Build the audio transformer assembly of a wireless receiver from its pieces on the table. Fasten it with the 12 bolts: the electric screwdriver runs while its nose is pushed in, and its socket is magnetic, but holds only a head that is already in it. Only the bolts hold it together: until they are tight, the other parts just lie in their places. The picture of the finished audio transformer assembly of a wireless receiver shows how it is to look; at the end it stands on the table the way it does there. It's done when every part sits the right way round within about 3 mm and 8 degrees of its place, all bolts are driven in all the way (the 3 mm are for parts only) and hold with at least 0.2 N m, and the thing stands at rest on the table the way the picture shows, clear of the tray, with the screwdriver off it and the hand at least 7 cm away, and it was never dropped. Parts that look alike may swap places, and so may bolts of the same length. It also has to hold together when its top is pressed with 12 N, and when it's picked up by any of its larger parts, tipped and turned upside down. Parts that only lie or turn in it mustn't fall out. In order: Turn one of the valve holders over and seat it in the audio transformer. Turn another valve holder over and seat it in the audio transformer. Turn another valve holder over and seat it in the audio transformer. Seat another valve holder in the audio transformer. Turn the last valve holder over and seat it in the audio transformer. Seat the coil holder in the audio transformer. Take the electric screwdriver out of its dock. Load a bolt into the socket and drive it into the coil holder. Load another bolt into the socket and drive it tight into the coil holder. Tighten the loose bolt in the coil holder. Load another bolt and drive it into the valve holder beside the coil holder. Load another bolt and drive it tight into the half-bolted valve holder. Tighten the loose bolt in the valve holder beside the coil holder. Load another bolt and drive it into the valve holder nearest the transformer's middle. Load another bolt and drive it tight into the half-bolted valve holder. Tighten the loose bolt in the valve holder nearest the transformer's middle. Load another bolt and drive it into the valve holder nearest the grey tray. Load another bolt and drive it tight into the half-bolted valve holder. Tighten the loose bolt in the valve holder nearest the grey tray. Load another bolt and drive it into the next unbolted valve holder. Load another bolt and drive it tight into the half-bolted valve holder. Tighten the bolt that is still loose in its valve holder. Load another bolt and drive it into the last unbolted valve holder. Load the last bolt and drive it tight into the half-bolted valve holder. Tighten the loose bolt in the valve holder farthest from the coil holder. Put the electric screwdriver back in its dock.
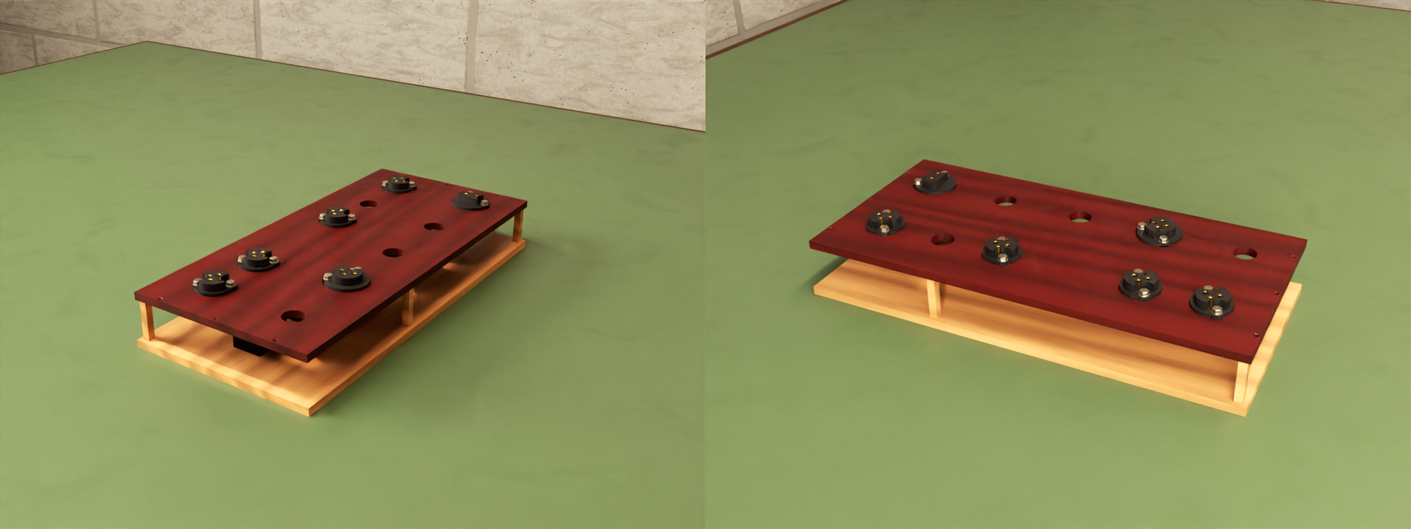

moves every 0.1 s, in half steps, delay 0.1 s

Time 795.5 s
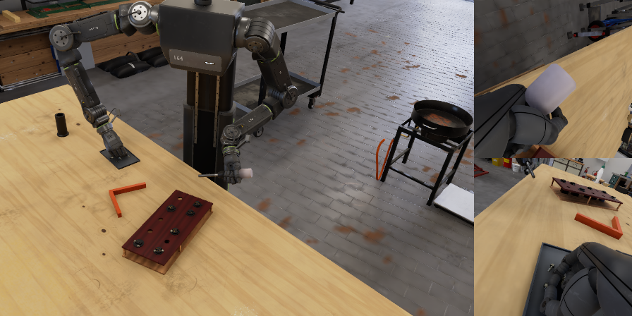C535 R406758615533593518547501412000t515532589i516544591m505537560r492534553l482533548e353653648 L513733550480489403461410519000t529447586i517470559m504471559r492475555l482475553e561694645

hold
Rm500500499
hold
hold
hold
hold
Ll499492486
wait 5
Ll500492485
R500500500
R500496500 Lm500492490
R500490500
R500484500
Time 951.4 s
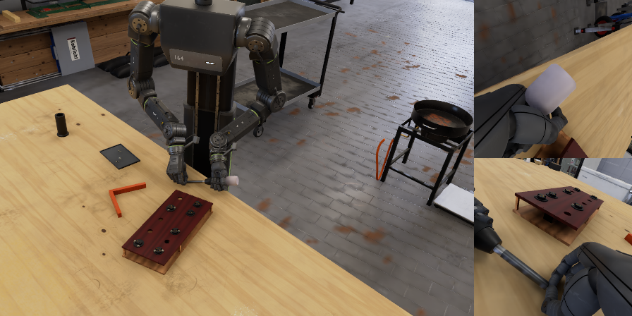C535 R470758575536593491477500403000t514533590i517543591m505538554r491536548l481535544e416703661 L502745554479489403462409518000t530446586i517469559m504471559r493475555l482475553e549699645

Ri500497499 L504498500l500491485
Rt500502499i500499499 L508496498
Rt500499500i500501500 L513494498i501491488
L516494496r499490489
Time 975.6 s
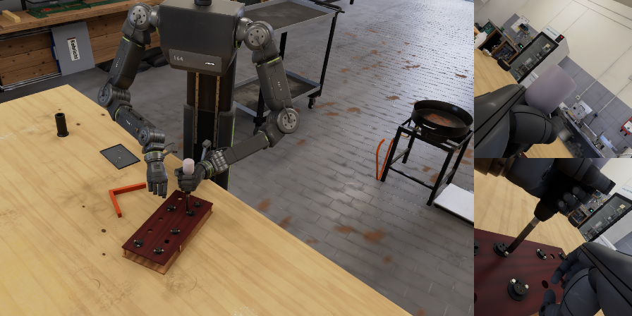C535 R456735527507597475528475407003t514528591i515551592m505537562r492534556l482532550e400695618 L464707517404493471471512595000t529445586i517469558m505471559r493474555l482475553e556695594

L504478503t498494497
L502486504
hold
hold
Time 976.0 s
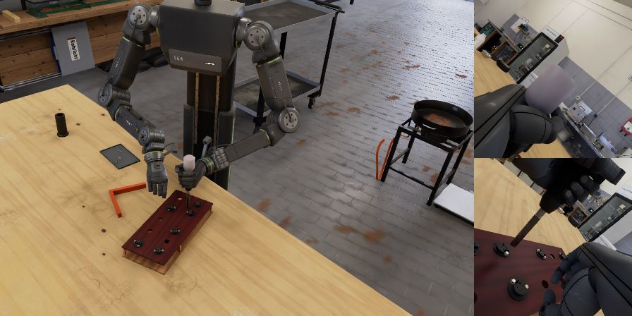C535 R456735527507597475528475407003t514528591i515551592m505537562r492534556l482532550e400695618 L465703517404493471471512595000t529445586i517469559m505471559r493474555l482475553e557695595

hold
Lt498494496
hold
Lt498494495l500491485
hold
hold
Lt498495496
hold
hold
Lm499492489
hold
Lt498496497
Lt498496498
Lm500492490
Lr499491488
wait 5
Lt499495497l500492485
hold
hold
Lr499490489
Lm500492490
R497500504497498499500 L502498504
R495500507493496499500 L505498506503498501500
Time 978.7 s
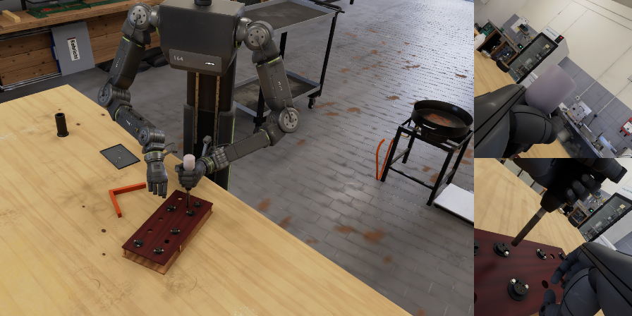C535 R456735527507597475528474407003t514528591i515551592m505537562r492534556l482532550e400695618 L465703517404493471471512595000t529445585i517469559m505471558r493474555l482475553e557695595

R490498512487492500500 L510498511505494506500
R485496519478488500500 L515496517510490511500
R481496525469482500500 L521494523512488514500
R477494530462478501500 L528492524514486515500
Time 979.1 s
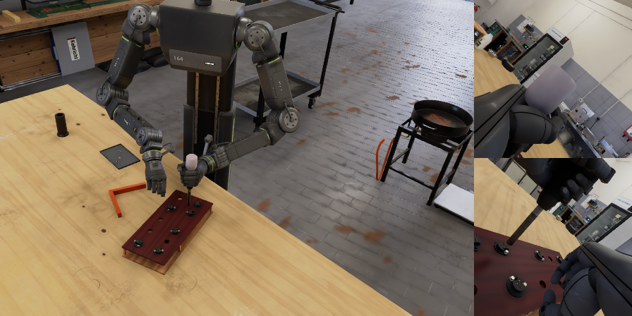C535 R454735528508594467533467412003t514528591i515551592m505537562r492534556l482532550e397696621 L467703518406490468467507594000t529445585i517469559m505471558r493474555l482475553e557696597

R474494532460476500500 L529494526515484517500
R474494533462474500500 L532494526516484519500
R474498538466470499500 L532492526516484519500
R477500543470464502500 L532492526516484519500
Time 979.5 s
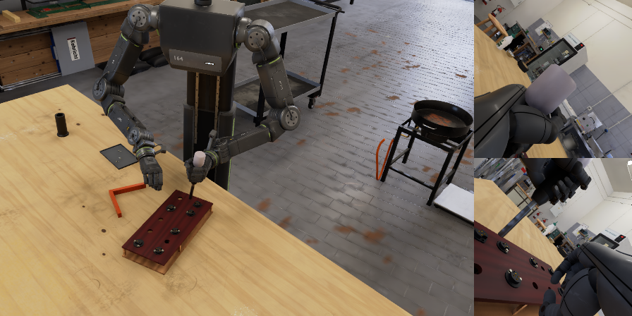C535 R450734533514585449544449427003t514528591i515551592m505537562r492534556l482532550e391696631 L472702522410484458459495591000t529445585i517469559m505471558r493474555l482475553e558697605

R477504548474460502500 L532492526516484519500
R477506548477458503500 L530492527516484519500
R478506549481458503500 L530492527516484519500
R476508550485456506500 L529492526516484519500l499492485
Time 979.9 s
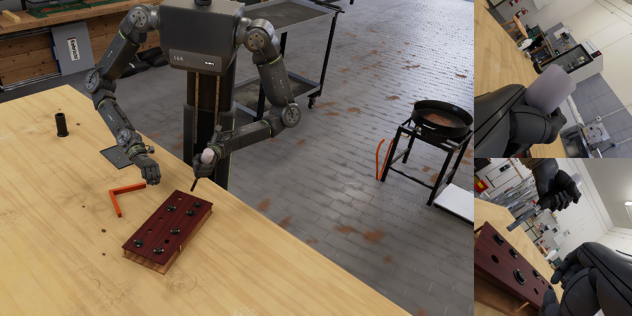C535 R447734539524577441558440444003t514528591i515551592m505537562r492534556l482532550e383692635 L477701526416480450453483586000t529445585i517469559m505471558r493474555l482475553e560698612

R476510553488456506500 L529494526516484519500
R475514556493454508500 L529494526516482519500
R472516559499454512500 L530494527516482519500r498491489
R469518558505454513500 L530494527515484520500
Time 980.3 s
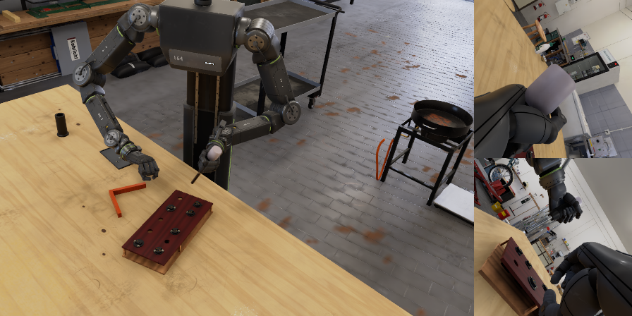C535 R443736549537574444573439469003t514528591i515551592m505537562r492534556l482532550e374684634 L483700530425476439447468578000t529445585i517469559m505471558r493474555l482475553e561698619

R468518559506454515500 L531498525515484520500t499496497l500492485
R468518559507456514500 L531508525516484519500
R468520559510456515500 L532518526516484519500
R467520558514458518500 L532528526516484519500
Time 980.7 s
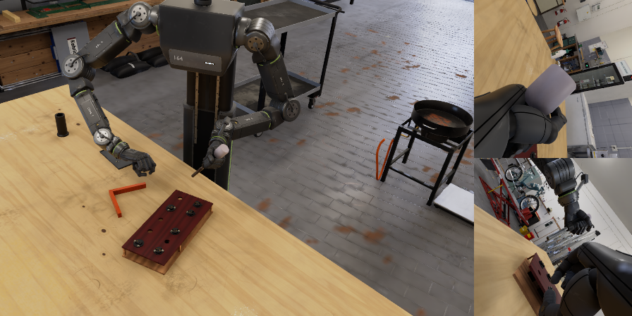C535 R438739559544578456583446488003t514528591i515551592m505537562r492534556l482532550e367675630 L488700534434474430444455569000t529445585i517469559m505471558r492475555l482475553e561698625

R464520557517460520500 L533536526516484519500m500491491
R459520555519462524500 L534540523516484519500r499490489
R457520556522464525500 L532542524516484519500
R458520558523464527500 L531544525516482519500t499496498
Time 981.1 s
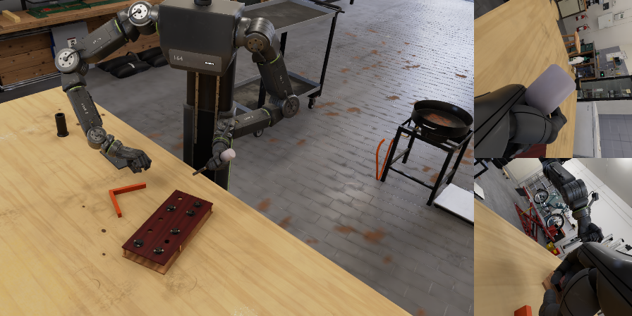C535 R432743569543587474590457503003t514528591i515551592m505537562r492534556l482532550e363668625 L494706538443474422444442560000t529445585i517469559m505471559r492475555l482475553e561698632

R458518558523464527500 L531546525516482519500
R457518556524466528500 L531546525518484518500
R455516552524468528500 L532546526518484518500m500492490
R454512551526470529500 L532546526518484518500
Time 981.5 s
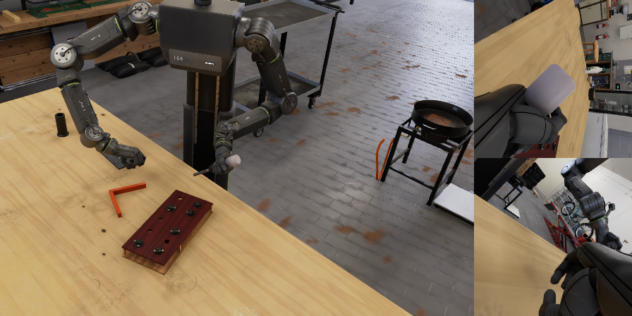C535 R425747580533594493594469517003t514528591i515551592m505537562r492534556l482532550e361662621 L499714541454476414446431548000t529445586i517469559m505471559r492474555l482475553e560697637

R452510547527472531500 L533548526516484519500
R451512545528476533500 L533546526516484519500
R452512543527476535500 L533544526516484519500
R452512543527478535500 L533542526518484518500
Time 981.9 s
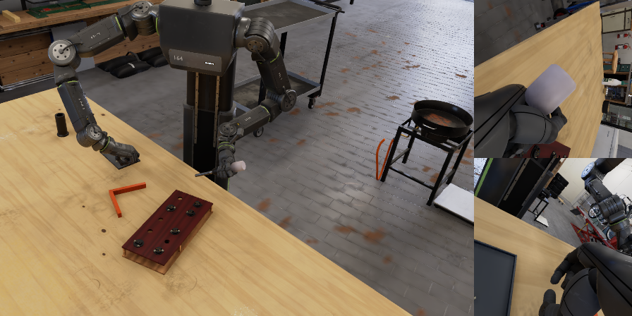C535 R416749589516598512594482528003t514528591i515551592m505537562r492534556l482532550e361657616 L505723545465480409450422537000t529445586i517469559m505471559r492474555l482475553e559696642

R451510545527478535500 L533542526518484518500
R453510544526478534500 L532540524518484518500
R457510540524480528500 L527536522515486517500t499495497
R465508529519484524500 L520528517512488514500m499492490l501491484
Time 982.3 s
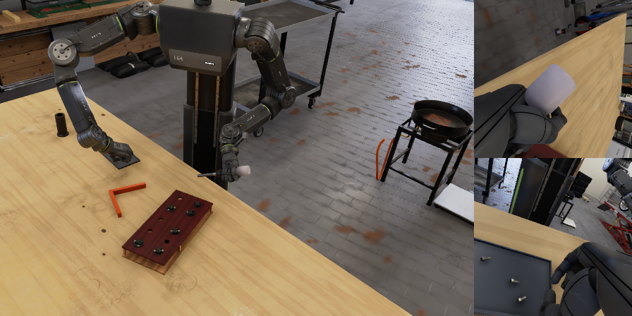C535 R407751597495596527592494538003t514528591i515551592m505537562r492534556l482532550e362654612 L511730549475486404456414524000t529445586i517469559m505471559r492474555l482475553e559695646

R476506519514490518500 L515518512509492509500
R488502511
hold
hold
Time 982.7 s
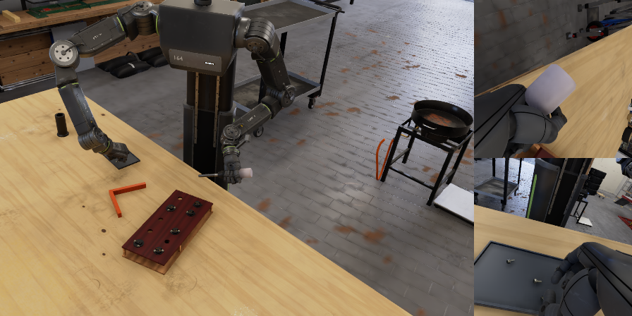C535 R403752600484593534590500543003t514528591i515551592m505537562r492534556l482532550e364654609 L513733551480489403459411519000t530445586i517469559m504471559r492474555l483475553e559694648

Li502491488l500492485
hold
L501500502501500502500t499496496m500492490
Lt499498499
Lt499500500r499490489l499492485
L501498502
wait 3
Li501491488
hold
Ll500492485
hold
hold
Lt499498499
Lt498497499
hold
hold
Lt499498499i501491488
R503502510
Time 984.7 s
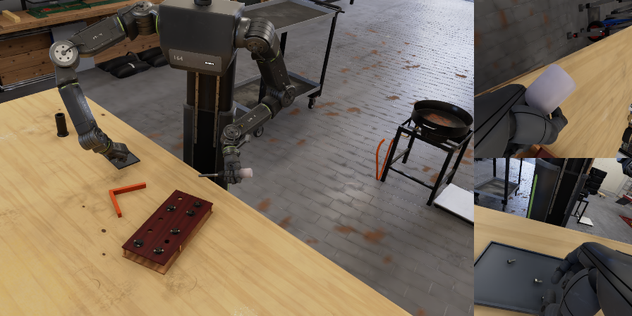C535 R403752600484593534590500543003t514528591i515551592m505537562r492534556l482532550e364654608 L513733551480489403460410519000t529447587i517469558m505471559r493474555l482475553e559694648

R504506521500502500500
R506512529500504500500
R506514533 Lt499498498
R506516529500504500500
